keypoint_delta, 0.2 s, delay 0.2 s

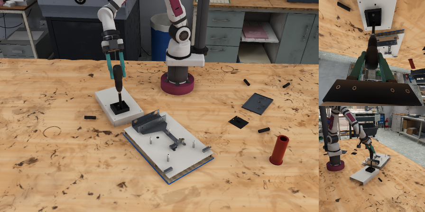R -163 597 1013, 18 82 -54, 95 0 30, 37. Camera 815, 0 60 80, 100 0 0

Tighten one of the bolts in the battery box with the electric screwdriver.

R501502502508499502489499496
